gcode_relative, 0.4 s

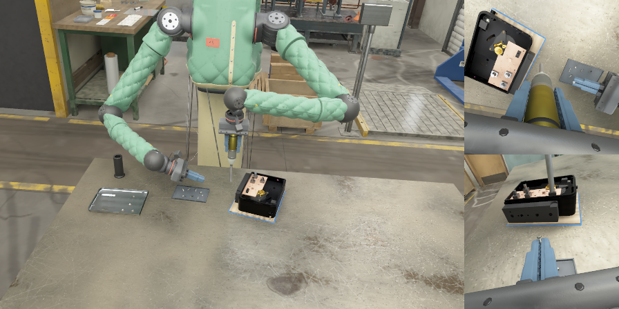R 646 -37 84, -1 93 -36, 100 2 3, 2. L 682 85 261, 0 0 -100, 0 -100 0, 34. Base. Camera 2036 101 1041, -86 -1 -51, -4 100 5

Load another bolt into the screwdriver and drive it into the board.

T1 G91 G1 X-0.7 Y23.9 Z9.0 A11.5 B1.6 C-0.4 S0.0
T2 G91 G1 X-27.9 Y-55.1 Z2.5 A0.0 B0.0 C0.0 S1.1
